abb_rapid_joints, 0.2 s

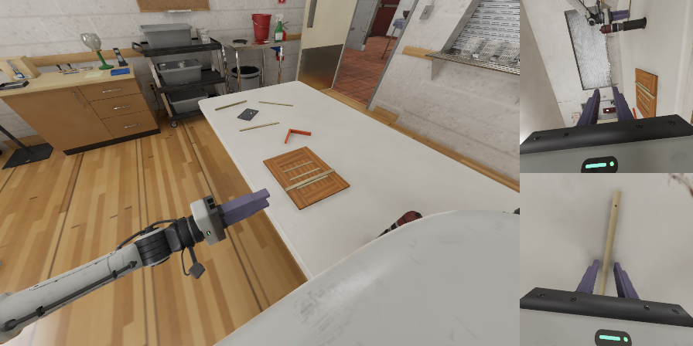R joints 90 126 -123 74 -80 58 -7, 12 -722 13, 0 0 -100, 74 67 0, 36. L joints 61 28 -97 102 20 17 -51, 368 -169 216, 0 -100 -1, -1 1 -100, 30. Torso joints 375. Base. Head -28 46. Camera 141 -38 585, 61 -33 -72, -47 -88 0
T_ROB_R: MoveAbsJ [90.2,126.1,-123.5,74.0,-79.7,58.2,-6.9], vmax, fine, tool0;
T_ROB_R: g_MoveTo 36.4;
T_ROB_L: MoveAbsJ [61.1,27.9,-97.0,101.5,19.7,17.2,-50.6], vmax, fine, tool0;
T_ROB_L: g_MoveTo 30.1;
Set_torso [374.5];
Set_base [0.0,0.0,0.0];
Set_head [-28.0,46.0];

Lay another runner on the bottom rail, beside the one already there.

T_ROB_R: MoveAbsJ [90.1,126.2,-123.4,74.1,-79.7,58.2,-7.0], vmax, fine, tool0;
T_ROB_R: g_MoveTo 0.4;
